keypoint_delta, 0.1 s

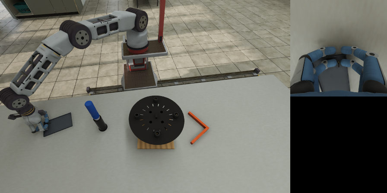R -592 667 333, -15 99 1, -30 -5 95, 10, tips 18 -13 130, 18 13 131, -18 13 130, -18 -13 131. Base. Camera 672, -2 78 62, 100 3 0

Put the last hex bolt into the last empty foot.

R501500500498500505501500497t500501501i500500500r500500500 B500500500
